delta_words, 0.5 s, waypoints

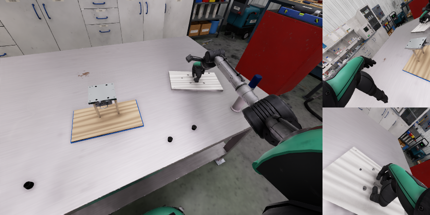R 226 469 656, 0 100 -2, -6 2 100, 11, tips 17 28 107, 17 65 108, 7 43 74, -10 40 66, -21 39 60. L -451 239 238, 6 94 34, -16 34 -93, 96, tips 15 12 123, 21 -106 124, 4 -106 125, -13 -107 122, -28 -104 102. Base. Head -26 39. Camera 492, 6 74 67, 100 -7 0

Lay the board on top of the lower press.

R down 12 near 1 close 1t500500499i500500500m500500500r500500500l500500500 L right 0
